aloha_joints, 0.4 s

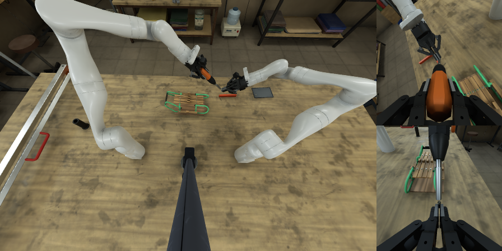R joints -60 79 -78 105 28 46 75, 481 -229 121, 0 81 -58, 100 0 0, 2. L joints -14 47 -68 95 16 34 78, 480 -71 254, 1 -69 -73, -84 39 -38, 33. Camera -101 2 803, 41 1 -91, 3 -100 0
[-0.247, 0.822, -1.194, 1.662, 0.271, 0.586, 1.361, 0.39, -1.041, 1.375, -1.356, 1.839, 0.487, 0.808, 1.316, 0.02]

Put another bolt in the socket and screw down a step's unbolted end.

[-0.251, 0.823, -1.198, 1.663, 0.270, 0.584, 1.364, 0.27, -1.037, 1.369, -1.363, 1.842, 0.480, 0.805, 1.309, 0.00]
